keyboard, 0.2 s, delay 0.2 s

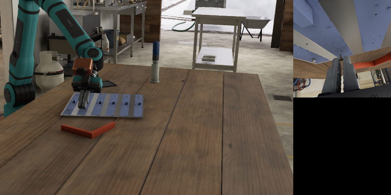R -230 469 1442, -10 65 -75, 99 0 -13, 6. Base. Camera 502, 1 29 96, 100 -3 0

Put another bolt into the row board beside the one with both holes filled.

> d1 f2 s1 x6
